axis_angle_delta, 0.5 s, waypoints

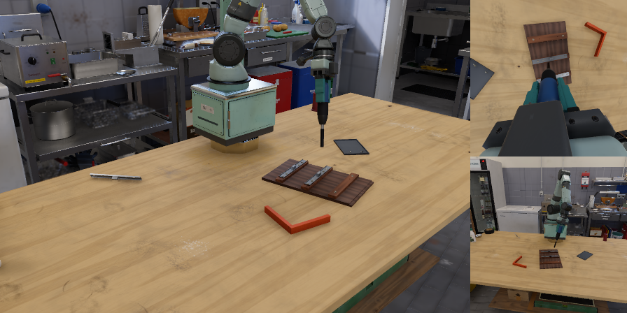R 361 64 252, 27 -23 -94, 23 -93 29, 36. Camera 1220 -1065 647, -69 60 -40, 66 75 0

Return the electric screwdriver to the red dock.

position: -8.8 16.5 2.1; rotation: 0.11 0.21 0.97 29.6; gripper: 0.0
